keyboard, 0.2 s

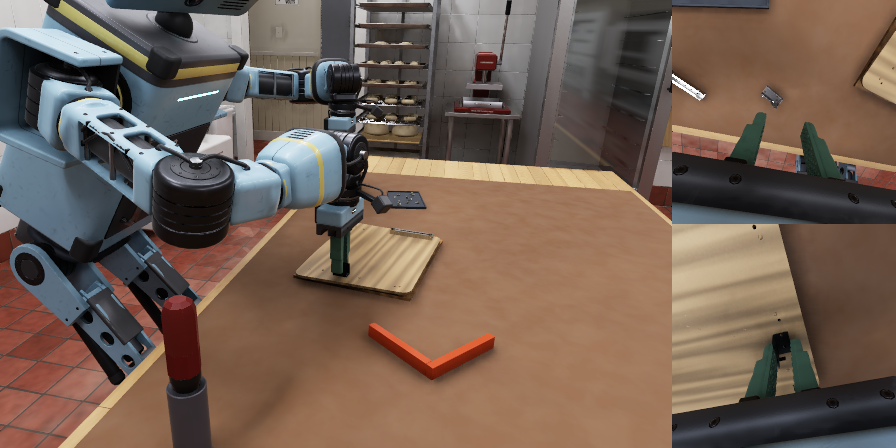R 14 389 842, 0 100 -1, -39 -1 -92, 17. L 20 298 1257, 0 100 0, -23 0 -97, 41. Base. Camera 426, 1 35 94, 100 -2 0

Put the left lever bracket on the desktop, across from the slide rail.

R> x3
